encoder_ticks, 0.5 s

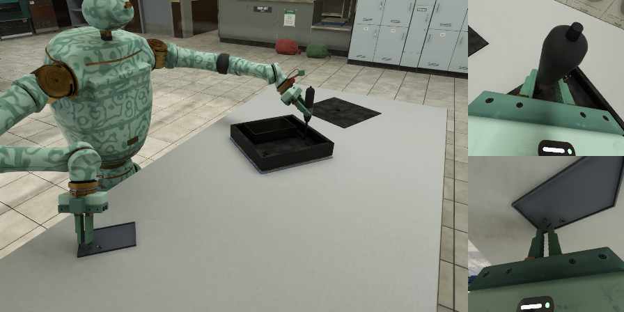R joints 37 77 -41 123 80 -108 138, 434 -453 794, 21 -38 -90, 87 49 0, 10. L joints 82 52 -65 77 65 -61 54, 739 411 907, 75 9 -66, 12 -99 0, 35. Torso joints 221. Base. Camera 1088 -805 1407, -43 75 -50, 87 50 0
2465,2929,1586,3453,2962,821,3618,10,2977,2644,1306,2928,2786,1353,2659,35,221,0,0,2048

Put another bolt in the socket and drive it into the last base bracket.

2447,2919,1577,3443,2924,848,3608,10,2975,2644,1307,2930,2783,1355,2661,26,221,0,0,2048
